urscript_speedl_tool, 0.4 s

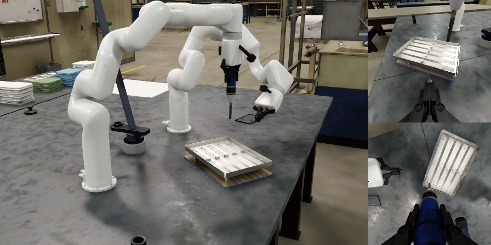R 189 326 1548, 0 100 0, -67 0 -75, 38. L 326 524 1623, -57 48 -66, -75 2 66, 2. Camera 1432, 0 32 95, 100 1 0

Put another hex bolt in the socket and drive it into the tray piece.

speedl(in_tool([0.059, 0.020, -0.030, -0.01, 0.00, 0.69]), a=5) # right
rq_move(252) # right
speedl(in_tool([0.030, 0.001, 0.059, 0.00, 0.00, 0.00]), a=5) # left
rq_move(254) # left
